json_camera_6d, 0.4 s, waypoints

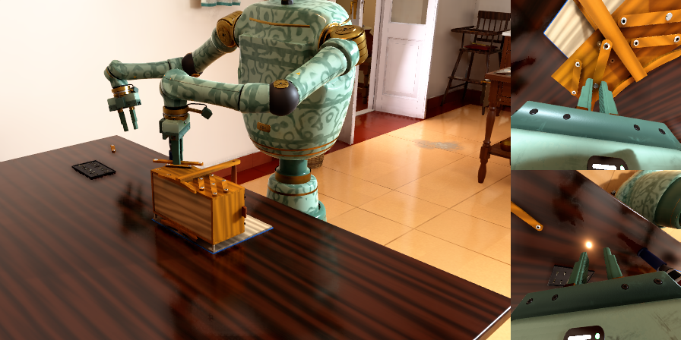R -467 -160 2194, 22 97 13, 96 -20 -19, 28. L -217 -31 1643, -1 93 36, -18 35 -92, 13. Base. Camera 757, 1 -93 -36
{"right": {"position": [-0.467, -0.160, 2.194], "rotation": [0.154, -0.166, 0.974, 0.963, -0.195, -0.186], "gripper": 0.028}, "left": {"position": [-0.217, -0.031, 1.643], "rotation": [0.984, 0.071, -0.161, -0.176, 0.350, -0.920], "gripper": 0.013}, "base": [0.000, 0.000, 0.000]}

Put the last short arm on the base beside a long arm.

{"right": {"position": [-0.556, -0.142, 2.284], "rotation": [-0.258, -0.329, 0.908, 0.966, -0.099, 0.238], "gripper": 0.028}, "left": {"position": [-0.218, -0.030, 1.643], "rotation": [0.984, 0.072, -0.161, -0.177, 0.351, -0.920], "gripper": 0.000}, "base": [0.000, 0.000, 0.000]}
